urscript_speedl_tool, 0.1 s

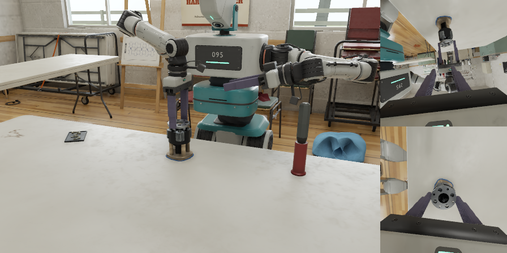R -46 382 1156, 0 100 0, -42 0 -91, 80. L 131 242 1107, -87 26 41, -43 0 -90, 50. Base. Camera 515, 0 33 94, 100 1 0

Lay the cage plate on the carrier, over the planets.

speedl(in_tool([0.006, -0.004, 0.014, 0.00, 0.00, 0.00]), a=5) # right
rq_move(116) # right
speedl(in_tool([0.000, 0.000, 0.000, 0.00, 0.00, 0.00]), a=5) # left
rq_move(155) # left
set_base([0.000, 0.000, 0.00])
